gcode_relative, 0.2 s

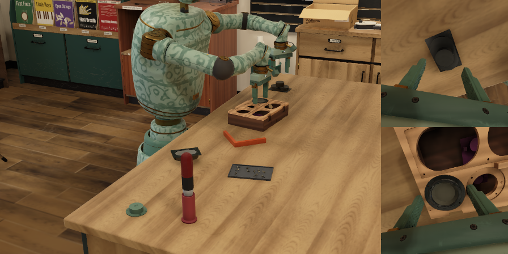R 455 57 72, 0 0 -100, -13 -99 0, 82. L 421 410 96, 1 0 -100, -62 -79 -1, 67. Base. Camera 1281 -2056 855, -45 81 -38, 88 48 -3

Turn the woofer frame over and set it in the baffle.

T1 G91 G1 X-0.9 Y0.1 Z0.5 A0.0 B0.0 C0.0 S88.9
